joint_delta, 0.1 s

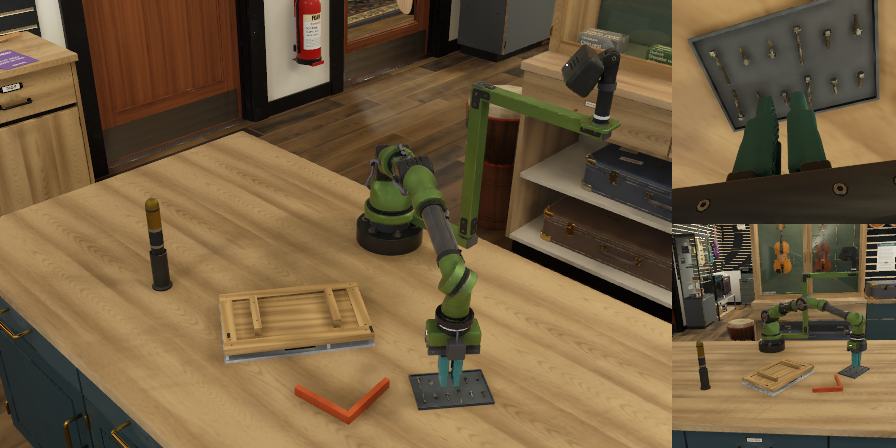R joints -49 64 10 42 -35 88 -18, 362 475 50, 0 0 -100, -74 67 0, 12. Camera 1329 1145 1051, -61 -61 -50, -71 70 0

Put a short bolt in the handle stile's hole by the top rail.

R502495501532508467526500
